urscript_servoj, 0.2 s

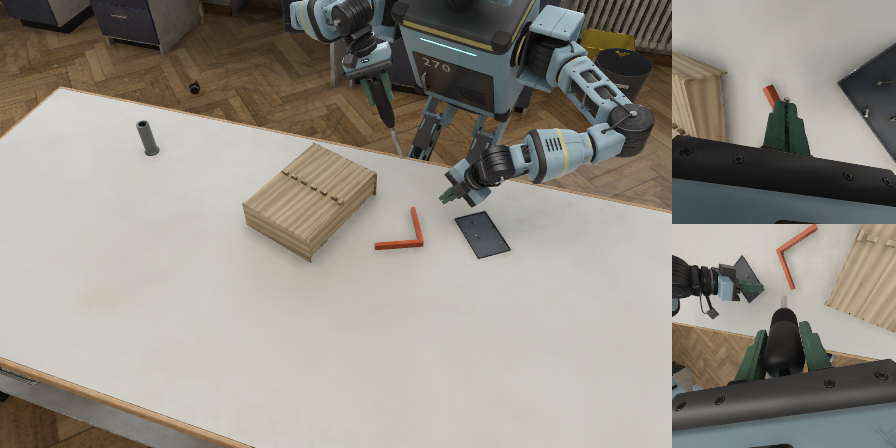R joints 132 24 -72 88 110 -89 44, 511 -20 348, 1 42 -91, 44 -81 -37, 36. L joints 117 56 -97 108 108 -57 36, 490 183 92, 0 -52 -85, 13 85 -52, 2. Torso joints 365. Base. Camera 1453 501 1107, -54 -38 -75, -56 83 -2
servoj([2.3097, 0.4113, -1.2599, 1.5404, 1.9142, -1.5521, 0.7686]) # right
rq_move(172) # right
servoj([2.0368, 0.9836, -1.6980, 1.8821, 1.8816, -0.9979, 0.6339]) # left
rq_move(251) # left
set_torso([0.365])
set_base([0.000, 0.000, 0.0000])

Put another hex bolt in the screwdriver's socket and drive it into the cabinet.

servoj([2.3108, 0.4123, -1.2580, 1.5406, 1.9160, -1.5521, 0.7688]) # right
rq_move(255) # right
servoj([2.0195, 0.9749, -1.6801, 1.8607, 1.9540, -0.9663, 0.8406]) # left
rq_move(254) # left
set_base([0.000, 0.000, -0.0005])
